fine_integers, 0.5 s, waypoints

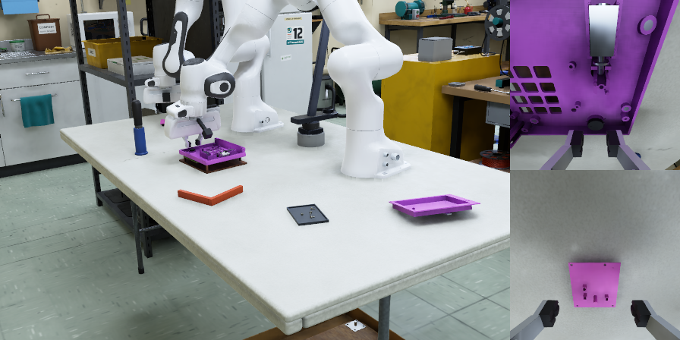R 287 -666 63, 0 0 -100, -92 40 0, 80. L 434 -82 63, 1 -16 -99, 100 8 0, 25. Camera 1185 1633 555, -48 -82 -31, -86 51 -4
28699,-66613,6288,17253,-26245,51,8000,43425,-8213,6261,20516,22160,-1632,2520

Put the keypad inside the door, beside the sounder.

28659,-66634,2528,17264,-26245,14,8000,44015,-1690,12184,19635,22855,-1359,2722
